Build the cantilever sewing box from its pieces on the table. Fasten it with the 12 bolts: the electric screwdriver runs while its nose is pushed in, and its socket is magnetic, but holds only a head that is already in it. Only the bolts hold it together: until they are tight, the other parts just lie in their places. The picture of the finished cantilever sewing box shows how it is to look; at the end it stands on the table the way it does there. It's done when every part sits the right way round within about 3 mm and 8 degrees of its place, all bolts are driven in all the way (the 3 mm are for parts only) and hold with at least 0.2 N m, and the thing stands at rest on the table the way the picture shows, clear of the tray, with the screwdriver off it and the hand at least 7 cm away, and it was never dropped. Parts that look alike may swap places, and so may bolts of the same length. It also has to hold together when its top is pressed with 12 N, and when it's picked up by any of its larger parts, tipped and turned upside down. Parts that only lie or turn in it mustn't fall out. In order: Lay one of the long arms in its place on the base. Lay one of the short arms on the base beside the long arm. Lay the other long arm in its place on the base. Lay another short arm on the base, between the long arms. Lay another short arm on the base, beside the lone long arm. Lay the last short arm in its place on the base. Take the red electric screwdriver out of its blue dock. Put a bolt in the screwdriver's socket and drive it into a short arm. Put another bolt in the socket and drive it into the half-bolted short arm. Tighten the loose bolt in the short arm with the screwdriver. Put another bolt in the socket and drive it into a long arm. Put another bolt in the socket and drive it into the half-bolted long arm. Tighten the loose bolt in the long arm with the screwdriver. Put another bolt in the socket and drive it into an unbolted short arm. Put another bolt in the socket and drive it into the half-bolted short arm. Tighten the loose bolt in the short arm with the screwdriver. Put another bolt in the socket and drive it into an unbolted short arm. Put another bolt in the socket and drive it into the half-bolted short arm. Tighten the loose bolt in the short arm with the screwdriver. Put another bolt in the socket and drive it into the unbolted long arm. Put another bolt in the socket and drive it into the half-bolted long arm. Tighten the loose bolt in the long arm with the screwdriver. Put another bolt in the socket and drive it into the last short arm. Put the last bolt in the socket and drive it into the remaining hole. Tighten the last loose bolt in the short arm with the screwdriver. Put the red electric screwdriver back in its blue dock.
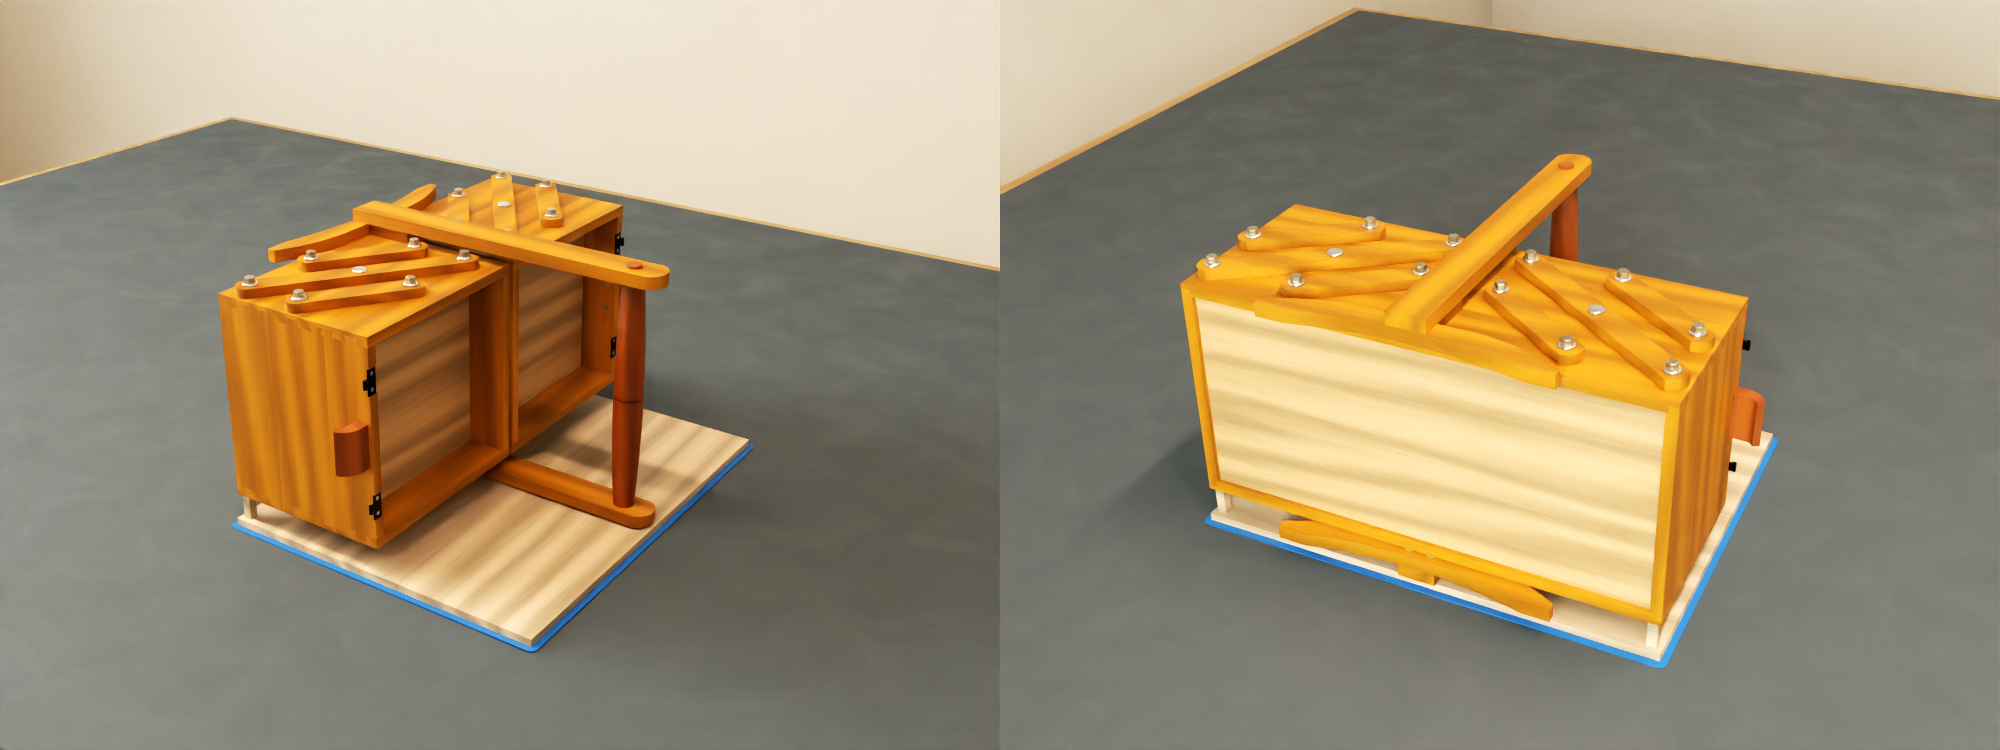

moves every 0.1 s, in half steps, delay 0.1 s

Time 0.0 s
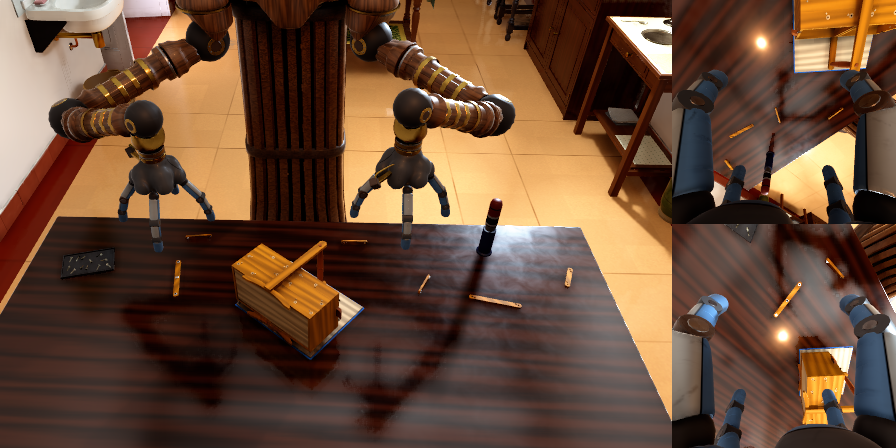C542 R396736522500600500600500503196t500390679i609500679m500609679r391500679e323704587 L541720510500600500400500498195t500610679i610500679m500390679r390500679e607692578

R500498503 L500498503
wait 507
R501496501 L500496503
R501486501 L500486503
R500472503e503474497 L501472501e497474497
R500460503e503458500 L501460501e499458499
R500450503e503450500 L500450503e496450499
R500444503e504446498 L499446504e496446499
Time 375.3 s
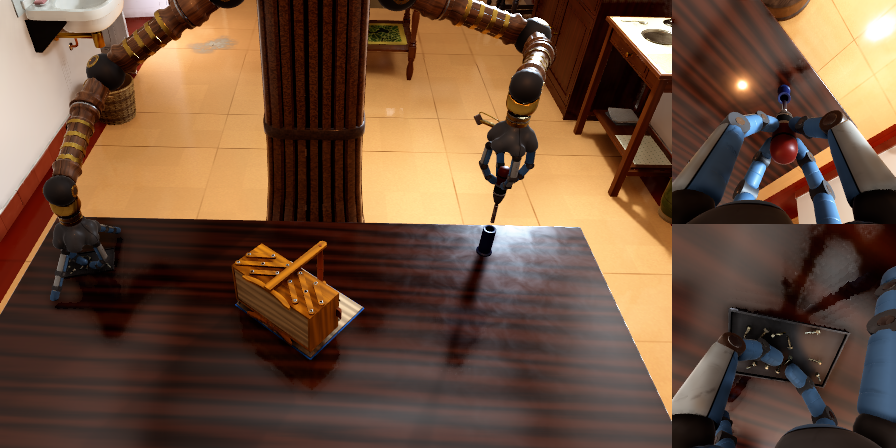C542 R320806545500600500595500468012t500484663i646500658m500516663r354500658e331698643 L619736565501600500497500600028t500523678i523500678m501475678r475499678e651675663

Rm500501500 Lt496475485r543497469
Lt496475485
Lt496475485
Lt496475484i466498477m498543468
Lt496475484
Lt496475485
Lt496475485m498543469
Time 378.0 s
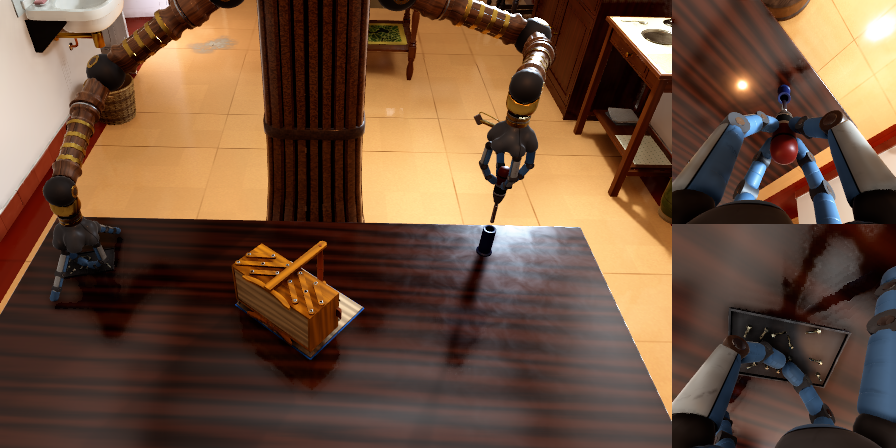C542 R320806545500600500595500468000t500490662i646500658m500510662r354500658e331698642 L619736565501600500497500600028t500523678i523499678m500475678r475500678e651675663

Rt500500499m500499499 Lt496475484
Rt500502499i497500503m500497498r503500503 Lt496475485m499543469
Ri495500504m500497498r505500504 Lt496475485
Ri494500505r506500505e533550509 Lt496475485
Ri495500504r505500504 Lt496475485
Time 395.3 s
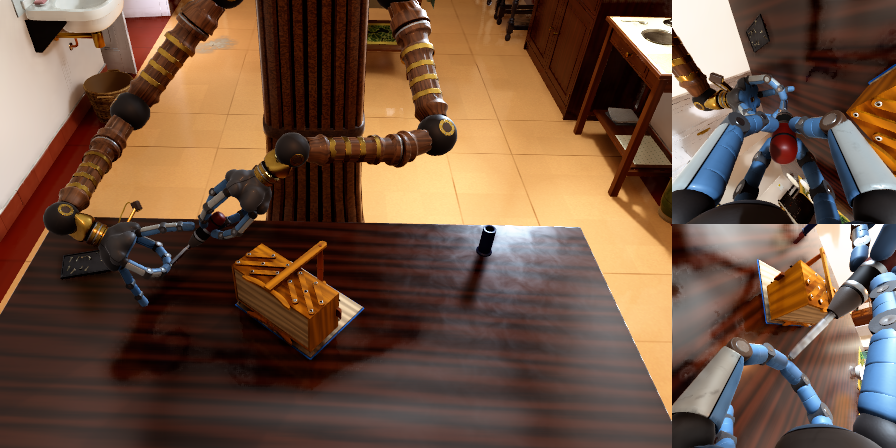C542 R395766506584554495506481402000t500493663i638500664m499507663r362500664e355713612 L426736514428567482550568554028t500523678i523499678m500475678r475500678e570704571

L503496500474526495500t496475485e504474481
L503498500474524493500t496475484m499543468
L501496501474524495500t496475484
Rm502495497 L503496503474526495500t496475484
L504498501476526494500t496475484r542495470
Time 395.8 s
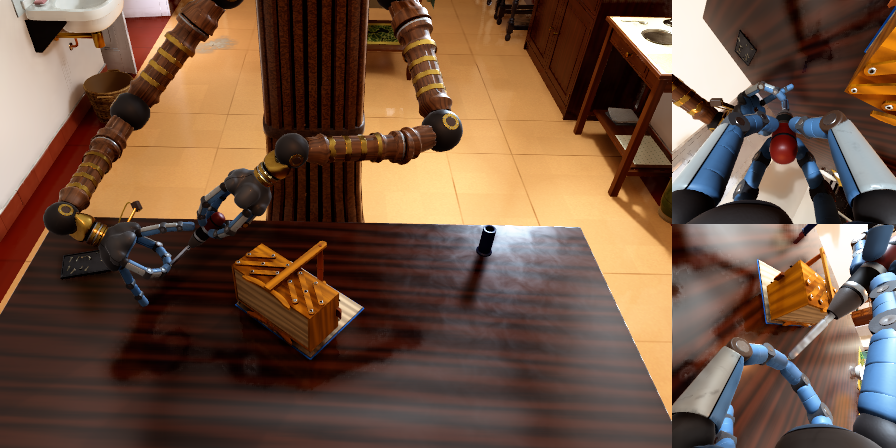C542 R395766506584554495506481402000t500493663i638500664m499507663r362500664e355713612 L426736514428567483564574523028t500523678i523500678m501476678r475500678e572698567

L501496501476524494500t496475485
R503498503t500503497 L501496501474524495500t496475484e501474484
L501498501474524495500t496475485m498543469
L503496500474524495500t496475485
L503496503476526494500t496475485i465500476
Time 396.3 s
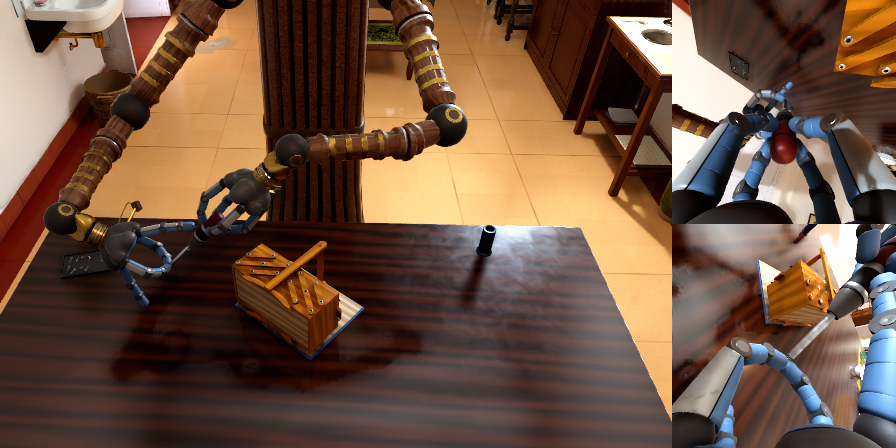C542 R396766506584554495506481402000t500493663i638500664m500507663r362500664e355713612 L426736513428568484570571489028t500523678i523500678m501475678r475499678e573691564

L501496501476526494500t496475485
L501496501474524495500t496475484i465499475r543496469
L501496501473524494500t496475484
Rt500504497 L501496501474524495500t496475485m497543469r542496470
Ri499500501m500495496 L502496504484516496500t496475484
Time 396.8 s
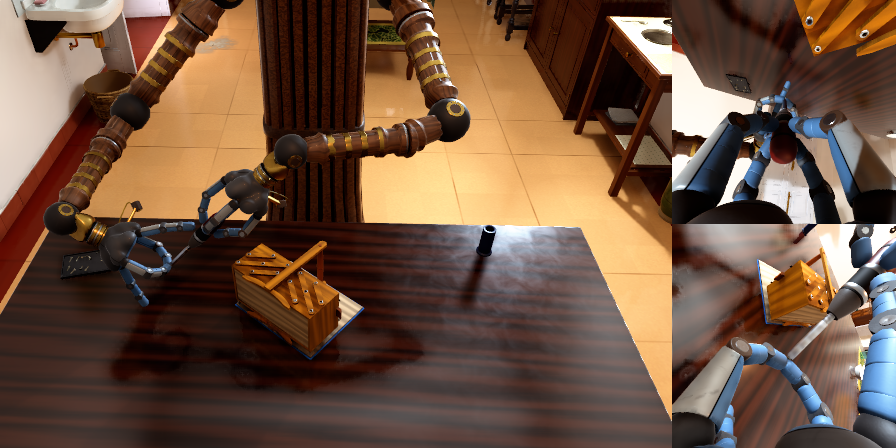C542 R396766506584554495506481402000t500493663i638500664m500507663r362500664e355713612 L426736513429569485567560456028t500523678i523500678m501475678r475499678e574686561

Rt500505496m500494495r501500501 Lt496475485
Ri498500502m500493495r502500501 L503496503t496475484m497542469
Rt500506496i498500502m500492494r503500502 Lt496475485
Rt500506495i497500502m500492493 L503496503499500501500t496475485r541496471
Rr502500501 Lt496475485
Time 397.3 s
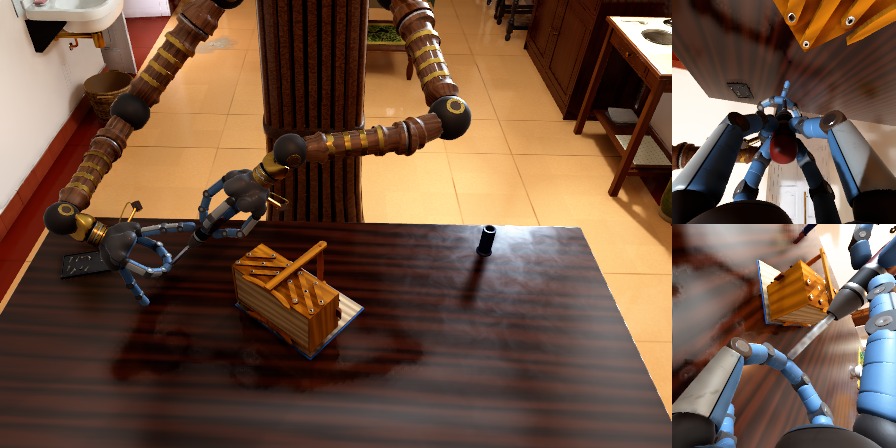C542 R396766506584554495506481402000t500493663i637500665m500507663r364500665e355713612 L426736513429569485565555447028t500523678i523500677m501475678r475499678e574684560

Rt500504497i499500500m500495496r500500501 Lt496475485m498543469
Ri502500499r498500499 L503496503501498501500t496475485r542496470
Ri503500498 L503496503511488502500t496475485e494502500
Rr496500497 L502496504521478506500t496475484
Ri501500499 L502496504526476507500t496475484
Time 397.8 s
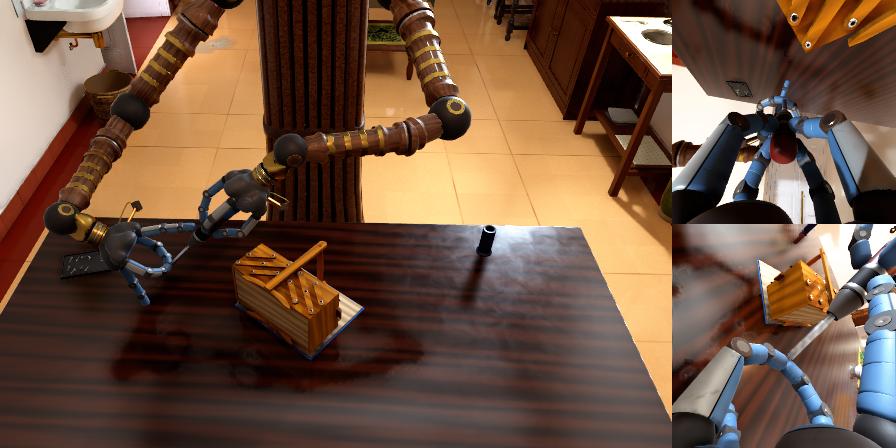C542 R396766506584554495506481402000t500493663i636500665m500507663r366500667e355713612 L426736513429569484566557451028t500523678i523500677m501475678r475499678e574685561

Rm500494496 L504498504526476507500t496475485r541496471
Rt500505496m500493495 L503496503524476506500t496475485
Rt500503497i499500500m499495496 L502496504524474506500t496475485
Ri500501500 L502496504526474507500t496475485e493518507
Ri501500500 L503498506526476507500t496475485
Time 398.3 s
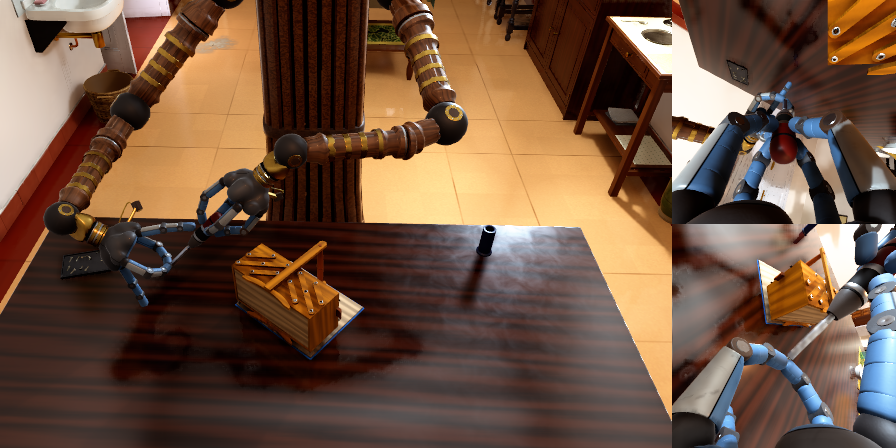C542 R396766506584554495506481402000t500493663i637500665m500507663r360500663e355713612 L425736513429568484570569484028t500523678i523500677m501475678r475499678e573691564

Rt500504497 L504498504523476508500t496475485
Rm500494496 L503496503523476508500t496475485
Rt500505496i500500499m500493495 L503496503526476507500t496475485
Ri502500499m500493494r499500499 L502498504526476507500t496475485
Rt500504497i500500499m500495496 L502496504524474506500t496475485m497543469
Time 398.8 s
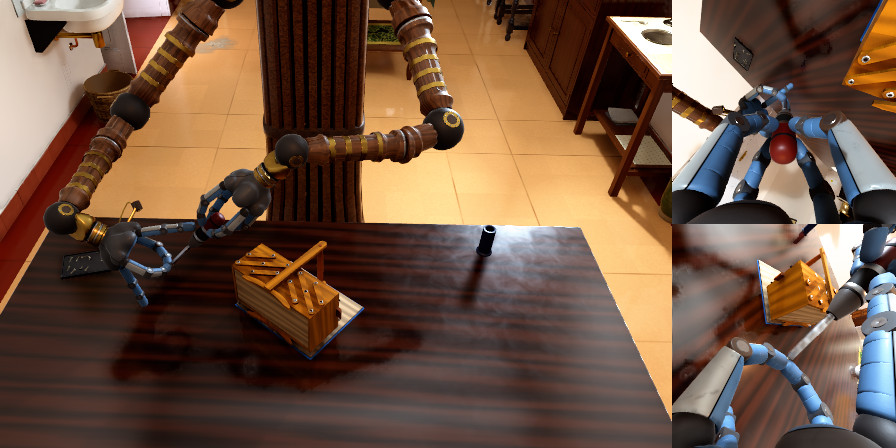C542 R396766506584554495506481402000t500493663i638500665m500507663r360500663e355713612 L426736514428568484565574518028t500523678i523500677m501475678r475499678e572697567

Ri499500501 L502496504524474506500t496475485e490514507
Ri499500501 L502496504524476509500t496475485
Ri499500501m500494495 L502496504524476509500t496475485r541496472
Rm500495496 L502496504524476506500t496475485r540496473
L502496504521478506500t496475484m498543468
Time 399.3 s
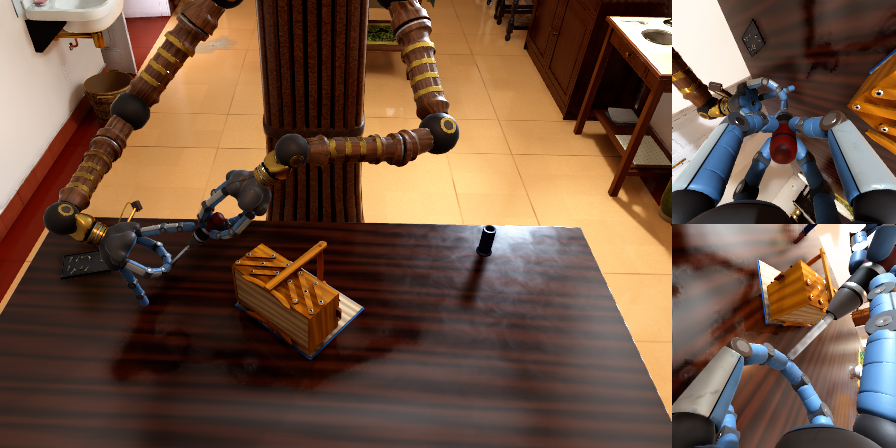C542 R396766506584554495506481402000t500493663i638500665m500507663r362500665e355713612 L425736514428567482552569550028t500523678i523499677m500475678r475500678e570702570

Ri501500499 L502498504513488504500t496475484r541495471
Lt496475485
Rm500494496 L503496503t496475485m498543469r541495472
Ri499500501m500493495 L503496503500500503500t496475485
Rt500505496m500492494 Lt496475485
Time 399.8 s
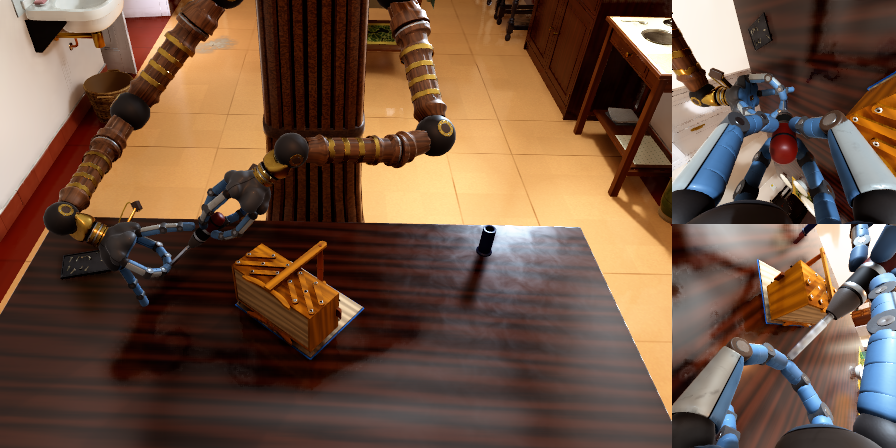C542 R396766506584554495506481402000t500493663i638500664m500507663r362500665e355713612 L425736514428567482545564562028t500523678i523499677m500475678r475500678e569705572

Rt500506496i497500502r498500498 Lt496475485
Rt500506495m500491493 Lt496475485
Ri498500502m500490492r498500499 Lt496475485
Rt500507494i498500501m500489491 Lt496475485r540495472
Rr498500498 Lt496475485
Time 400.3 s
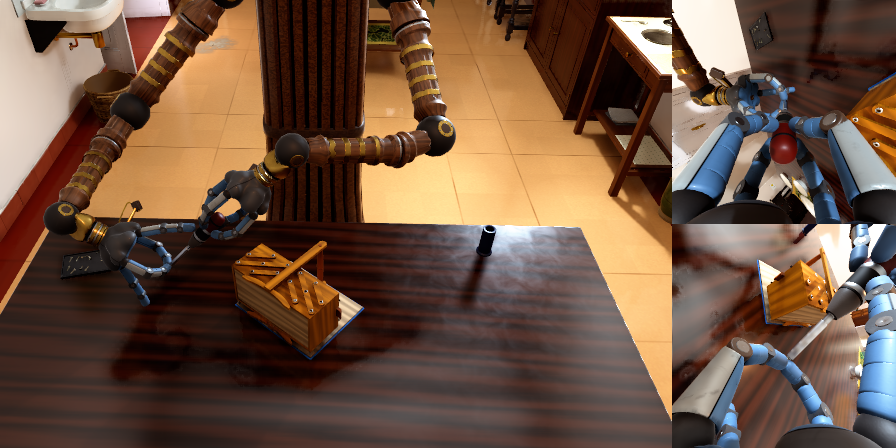C542 R396766506584554495506481402000t500493663i635500666m500507663r364500666e355713612 L425736514428567482545564562028t500523678i523499677m500475678r475500678e569705572

Rt500508493i499500500m500488490r501500500 Lt496475485r541495472
Ri499500501m500487489r503500502 Lt496475485
Rt500509493i498500502m500486489r506500504 Lt496475485
Rt500509492i497500502m500486488r506500504 Lt496475485
Rt500508493m500487489r505500503 Lt496475485
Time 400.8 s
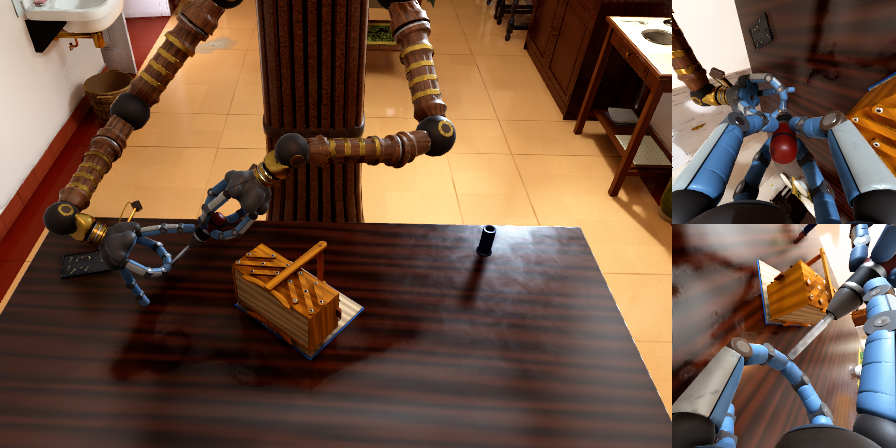C542 R396766506584554495506481402000t500493663i632500668m500507663r365500666e355713612 L425736514428567482545564562028t500523678i523499677m500475678r475500678e569705572

Rt500506496i499500500m500491493r502500501 Lt496475485r540495472
Rt500503498i502500499m500495496r498500499 Lt496475485
Ri504500497r495500497 Lt496475485r541495472
Rt500503497i505500497r495500497 Lt496475485
Rt500504497m500494495 Lt496475485
Rm500493494 Lt496475485r540495472
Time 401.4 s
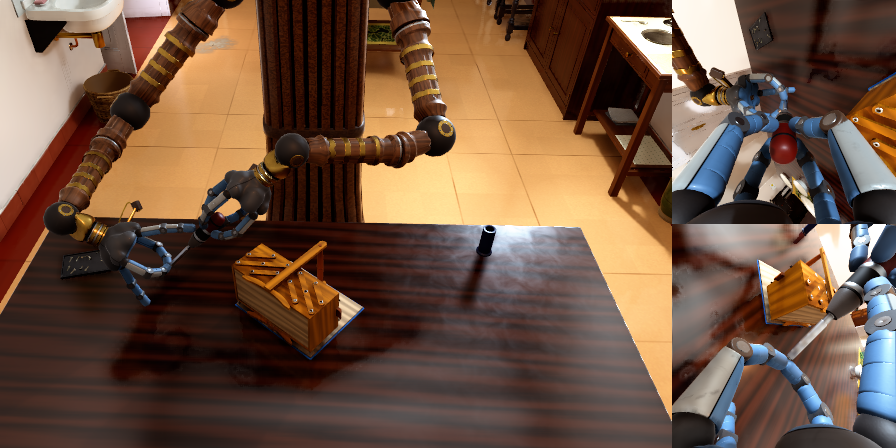C542 R396766506584554495506481402000t500493663i634500667m500507663r365500667e355713612 L425736514428567482545564562028t500523678i523499677m500475678r475500678e569705572

Rt500505496 Lt496475485
Ri499500501m500492494r501500500 Lt496475485r541495472
Ri498500501m500491493r501500501 Lt496475485m499543469
Rt500506495i499500501m500490492r501500501 Lt496475485
Ri499500500r502500501 Lt496475485
Rt500507494i498500501m500489491r501500501 Lt496475484m498543468r541495471
Ri499500501m500488490r502500501 Lt496475484
Rt500508493i498500501m500487489r502500501 Lt496475485
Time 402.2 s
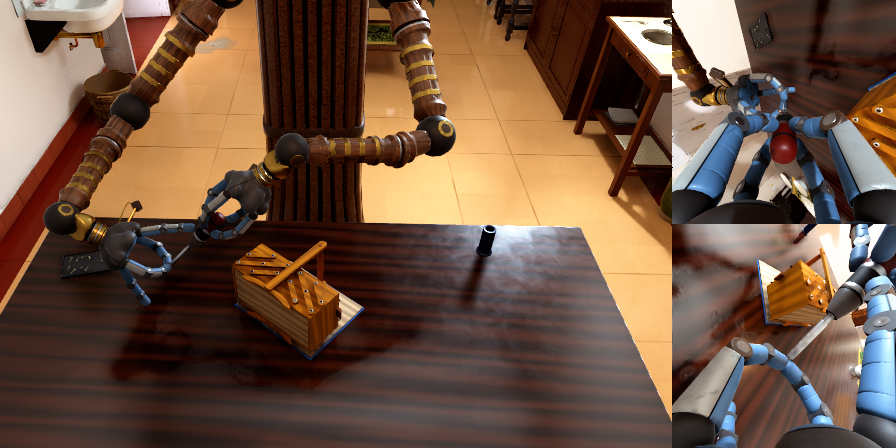C542 R396766506584554495506481402000t500493663i634500667m500507663r366500667e355713612 L425736514428567482545564562028t500523678i523499677m500475678r475500678e569705572

Ri497500502r501500501 Lt496475485r540495472
Rt500509492i498500501m500486488r502500501 Lt496475485m499543469
Ri498500501m500485487 Lt496475485
Rt500510492i497500501m500484487r501500501 Lt496475485r541495471
Rt500508493m500487489r501500501 Lt496475485
Rt500505496i500500501m500491493r501500500 Lt496475485
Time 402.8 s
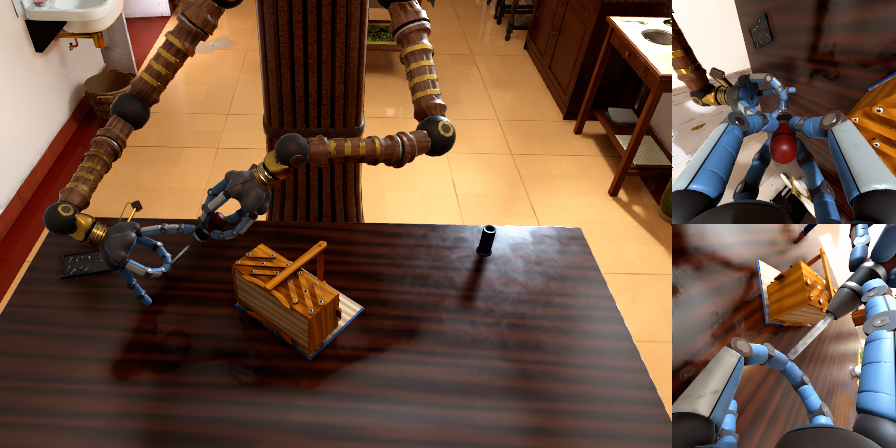C542 R396766506584554495506481402000t500493663i631500669m500507663r369500669e355713612 L425736514428567482545564562028t500523678i523499677m500475678r475500678e569705572

Rt500503498i503500499m500495496r498500498 Lt496475484
Ri504500497r495500496 Lt496475484
Ri504500497r494500496 Lt496475485
Ri505500497r495500497 Lt496475485
Ri504500497 Lt496475485
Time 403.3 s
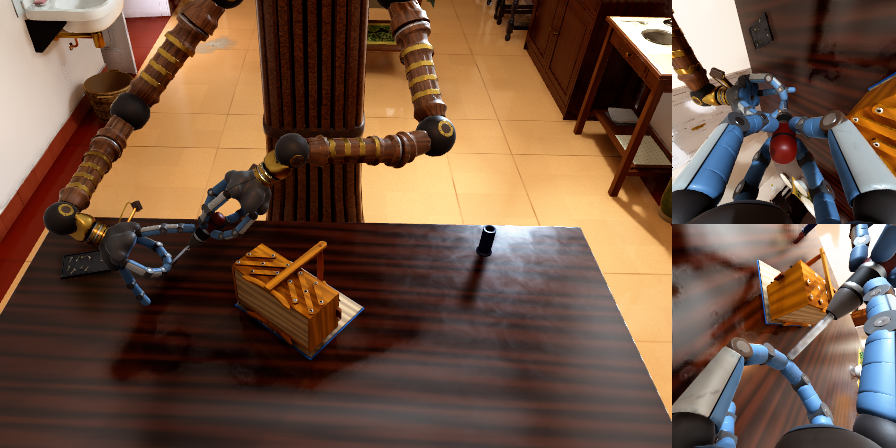C542 R396766506584554495506481402000t500493663i634500667m500507663r366500667e355713612 L425736514428567482545564562028t500523678i523499678m501475678r475499678e569705572

Rr498500499 Lt496475485
Ri503500497 Lt496475485
Lt496475485
Rr498500498 Lt496475485
Lt496475485
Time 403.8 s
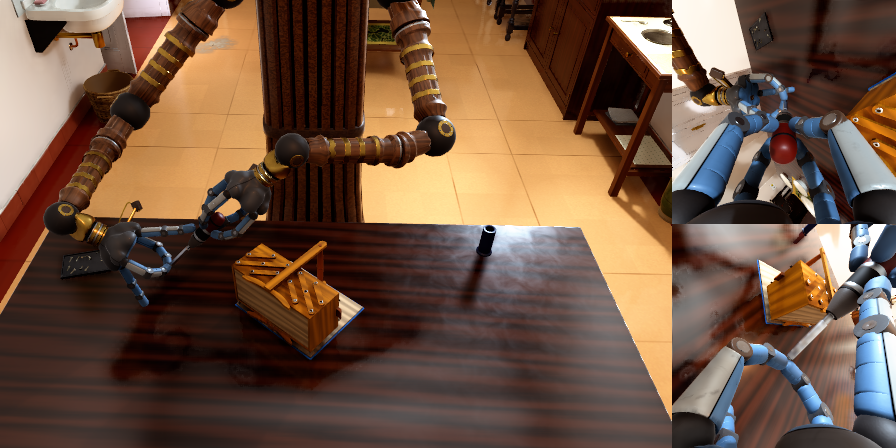C542 R396766506584554495506481402000t500493663i635500667m500507663r362500664e355713612 L425736514428567482545564562028t500523678i523499678m501475678r475499678e569705572

Rr499500499 Lt496475485
Rr501500501 Lt496475485
Lt496475485
Lt496475485
Lt496475485
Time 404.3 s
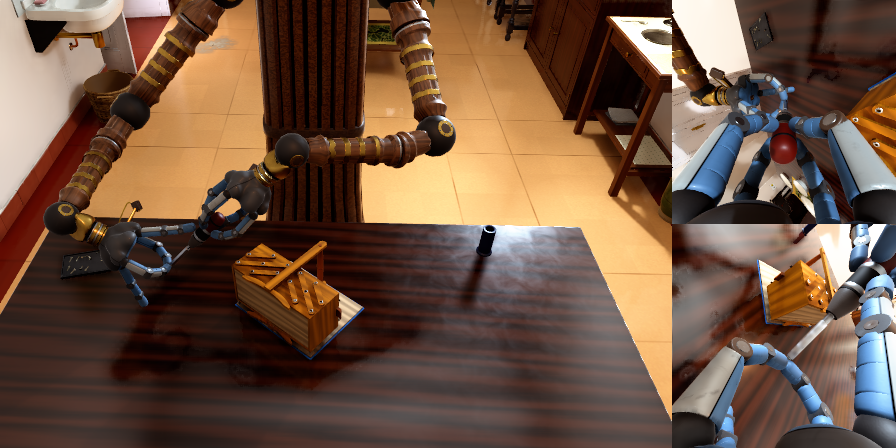C542 R396766506584554495506481402000t500493663i636500666m500507663r361500664e355713612 L425736514428567482545564562028t500523678i523499678m501475678r475499678e569705572

Rr499500499 Lt496475485
Lt496475485
Rr500500499 Lt496475485
Rr501500500 Lt496475485
Lt496475485
Lt496475485
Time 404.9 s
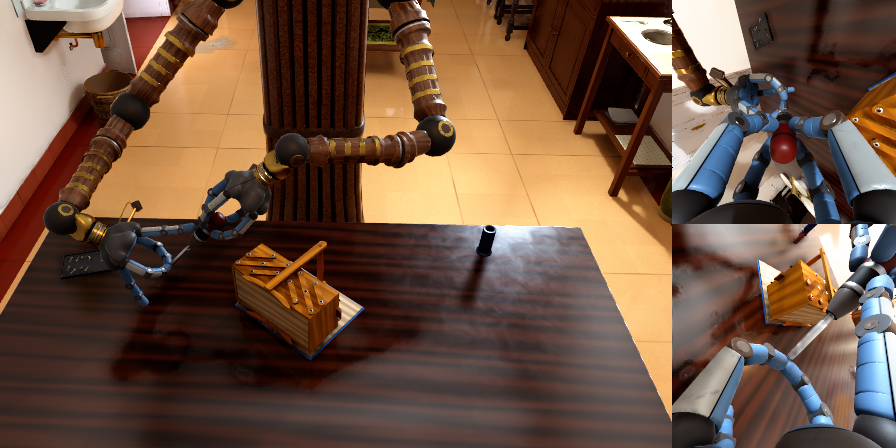C542 R396766506584554495506481402000t500493663i636500666m500507663r362500664e355713612 L425736514428567482545564562028t500523678i523499677m501475678r475499678e569705572

Lt496475485
Lt496475485
Lt496475485
Lt496475485
Lt496475485
Lt496475485m498543468
Lt496475485
Lt496475485
Lt496475485m498543469
Lt496475485
Lt496475485
Lt496475485
Lt496475485
Lt496475485
Lt496475485
Lt496475485
Lt496475485
Lt496475485
Lt496475485
Lt496475485
Lt496475485
Lt496475485
Lt496475485
Lt496475485
L503496503494504500500t496475485
L501498501486514498500t496475485
L501498501479522494500t496475484m498543468r541496471
L501498501476524494500t496476485e504474481
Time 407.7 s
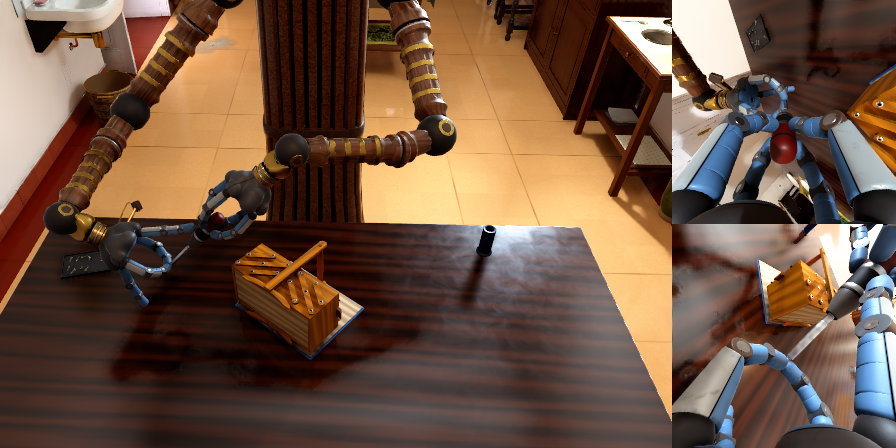C542 R396766506584554495506481402000t500493663i636500666m500507663r362500664e355713612 L425736514428567483550568554028t500523678i523499677m500475678r475499678e570704571

L501498501474524495500t496475485
L504498501474526495500t496475485
L503496503474526495500t496475485
Rt500503497m501494495 L501496501474524495500t496475485
Rt500504497i505500496m501493495r500500501 L501498501479520494500t496476485
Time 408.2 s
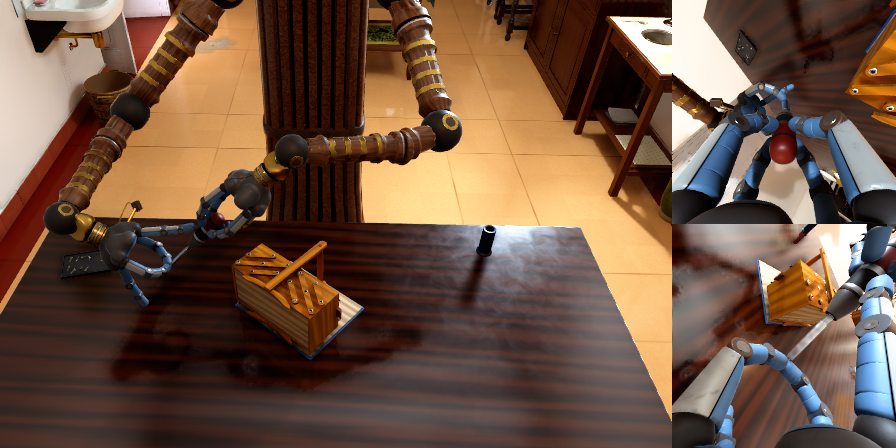C542 R396766506584554495506481402000t500493663i636500666m499507663r362500664e355713612 L425736514428567483563574523028t500523678i523499677m500475678r475500678e572699568

Rt500504496m501492494r501500501 L501496501486516498500t496476485
R503498503t500502498i502500498m501496497r501500501 L501496501492510500500t496475485
Rt500500501i499500501m500500501r501500500 Lt496475485
Rt500499500m500501500r499500499 Lt496476485
Rt500498500m500502500 Lt496476485
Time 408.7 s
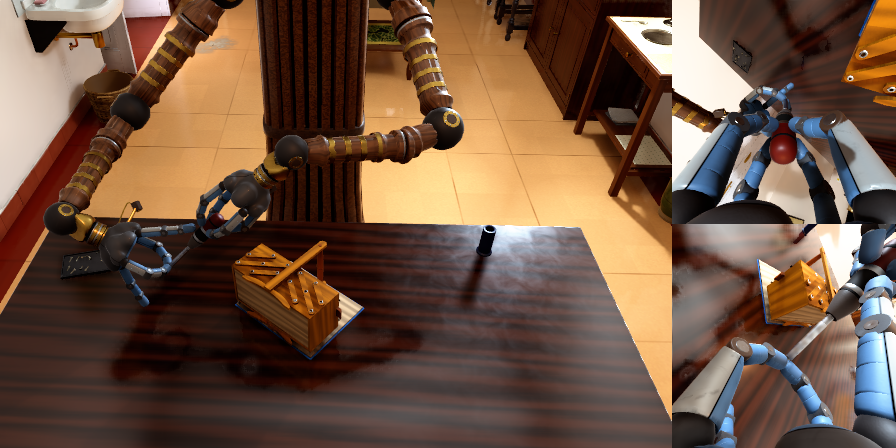C542 R396766506584554495506481402000t500493664i635500667m499507663r363500665e355713612 L425736514428567484567574509028t500523678i523499677m500475678r475500678e572696566

Rt500497500m500503500 Lt496476485m499544468
Rt500497500m500504500 Lt496476485
Rt500493500i504500496m500506500r497500497 Lt496475485
Rt500495500i507500494r494500496 Lt496475485m498543468
Rt500497500i506500495m501503500r494500495 Lt496475485r542496470
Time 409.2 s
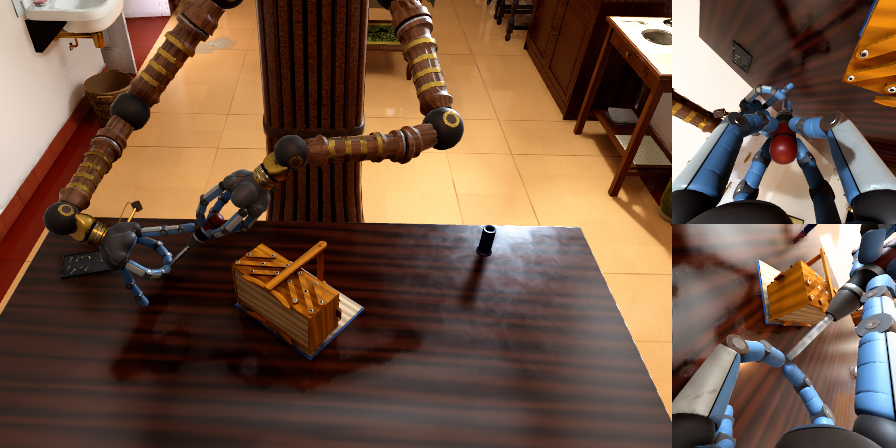C542 R396766506584554495506481402007t500486663i636500666m499513663r361500663e355713612 L425736514428567484567574509028t500523678i523499677m500475678r475500678e572696566

Ri509500492r496500497 Lt496475485
Ri509500492r499500498 Lt496476485r541495471
Rr495500496 Lt496475485
R496494504i505500496 Lt496475485
R485488505i505500496 Lt496475485
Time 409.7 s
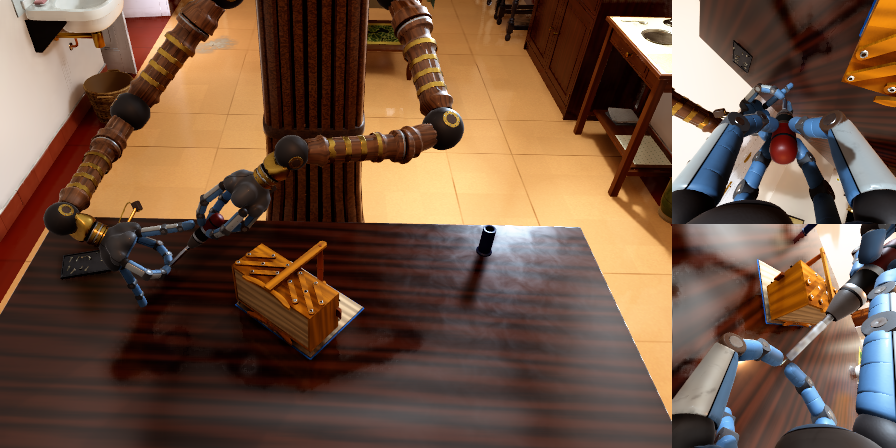C542 R396766506584554495506481402010t500485663i643500660m500514663r357500661e355713612 L425736514428567484567574509028t500523678i523499677m500475678r475499678e572696566

R468488511499500504500i503500497 L512496505t496476485e504492496
R456494522500500511500i501500499 L527494506t496476485
R446504537502500518500i502500498 L544486500500498497500t496475485r542496470
R437516551502500524500e470490535 L558478491504496493500t496475485
R430522555501500528500 L563468479509494487500t496475485r541496471
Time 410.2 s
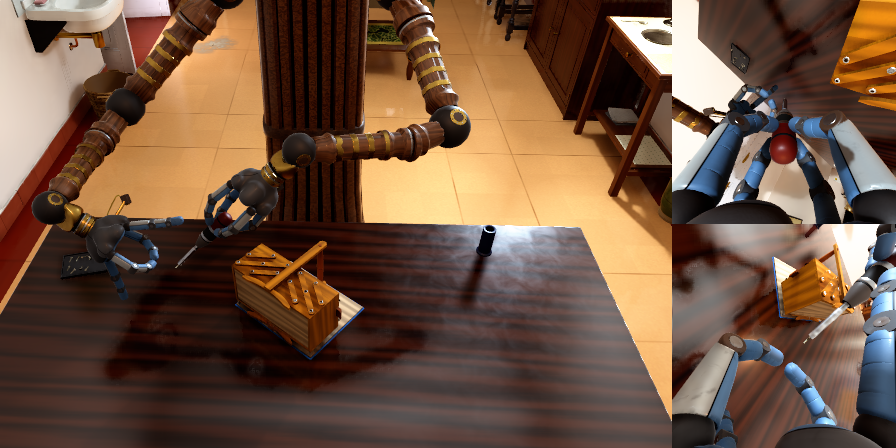C542 R383767512578562495508482402010t500485663i644500659m500515663r355500659e350711617 L432735513429569483568572510028t500523678i523499677m500475678r475500678e576695567

R426524557501500534500 L568460468513494482500t496476485
R426526557503498538500 L572454458516492477500t496476485
R427526555504498539500e469482542 L575450452516488474500t496475485e500414462
R429526557504498539500 L575450455516486471500t496475485m499544467
R427526558504498542500 L573450456516486468500t496475485m499544468
